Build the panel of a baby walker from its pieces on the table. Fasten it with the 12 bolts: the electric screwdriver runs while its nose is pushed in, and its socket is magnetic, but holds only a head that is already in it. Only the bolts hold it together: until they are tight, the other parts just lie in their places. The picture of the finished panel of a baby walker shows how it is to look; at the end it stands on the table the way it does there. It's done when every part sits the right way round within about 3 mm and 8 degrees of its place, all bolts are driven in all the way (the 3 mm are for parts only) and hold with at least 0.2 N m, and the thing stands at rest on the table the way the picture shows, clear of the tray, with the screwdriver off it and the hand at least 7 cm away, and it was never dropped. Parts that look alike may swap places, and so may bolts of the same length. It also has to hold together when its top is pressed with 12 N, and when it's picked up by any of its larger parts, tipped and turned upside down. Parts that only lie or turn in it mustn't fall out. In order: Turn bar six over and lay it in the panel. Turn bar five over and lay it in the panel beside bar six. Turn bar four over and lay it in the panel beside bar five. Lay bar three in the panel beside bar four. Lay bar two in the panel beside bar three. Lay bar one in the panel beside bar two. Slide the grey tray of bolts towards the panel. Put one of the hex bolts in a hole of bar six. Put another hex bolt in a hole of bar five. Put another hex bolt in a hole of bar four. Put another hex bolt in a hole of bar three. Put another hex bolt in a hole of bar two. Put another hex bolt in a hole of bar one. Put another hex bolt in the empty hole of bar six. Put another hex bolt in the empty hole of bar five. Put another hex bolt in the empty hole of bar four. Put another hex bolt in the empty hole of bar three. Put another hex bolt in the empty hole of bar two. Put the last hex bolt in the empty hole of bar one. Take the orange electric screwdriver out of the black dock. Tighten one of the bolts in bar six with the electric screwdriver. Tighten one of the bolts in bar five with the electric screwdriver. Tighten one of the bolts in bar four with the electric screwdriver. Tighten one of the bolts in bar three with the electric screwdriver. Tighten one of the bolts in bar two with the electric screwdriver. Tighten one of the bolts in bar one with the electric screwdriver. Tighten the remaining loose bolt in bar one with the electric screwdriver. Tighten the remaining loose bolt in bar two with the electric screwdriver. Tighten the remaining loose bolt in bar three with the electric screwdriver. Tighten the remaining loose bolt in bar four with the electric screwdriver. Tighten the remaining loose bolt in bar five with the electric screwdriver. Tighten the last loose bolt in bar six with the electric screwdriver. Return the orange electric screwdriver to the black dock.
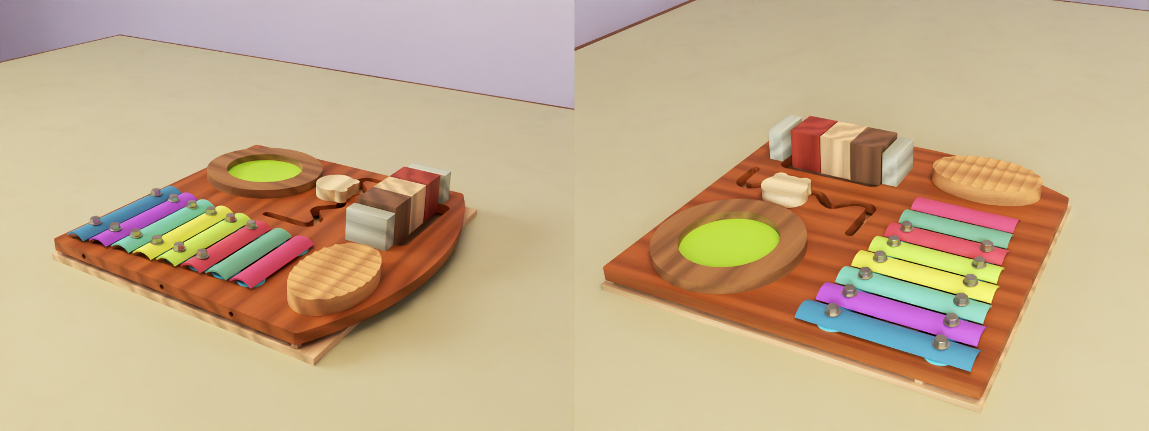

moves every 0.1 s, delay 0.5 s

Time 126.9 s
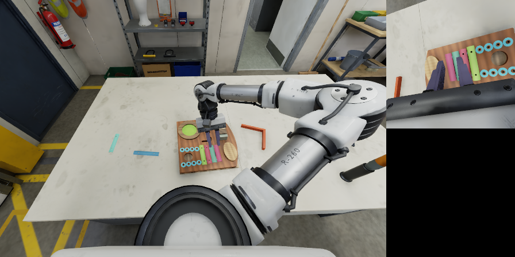C552 R520633333520587455402517488025e567548300 E500552

B500468500
B500467500
B500466500
B500464500
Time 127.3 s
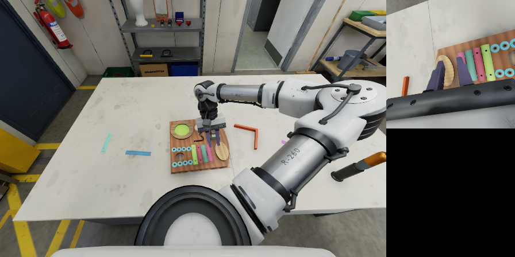C552 R520633333520587456402517489025e568548300 E500552

B500463500
B500461500
B499460500
B499459500
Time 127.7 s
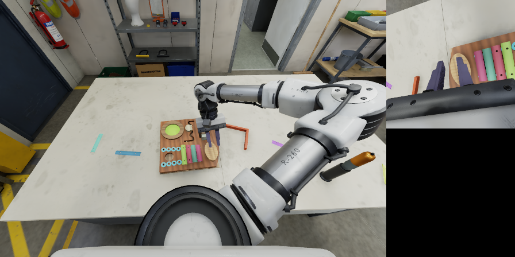C552 R520633333520587455402517488025e568548300 E500552

B500458500
B500457500
B500456501
B500455501
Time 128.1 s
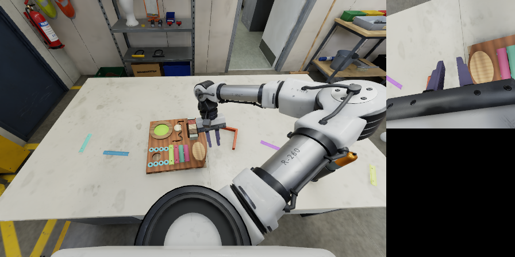C552 R520633333520587455402517488025e568548300 E500552

B500454500
B499454500
B499453500
B500453500
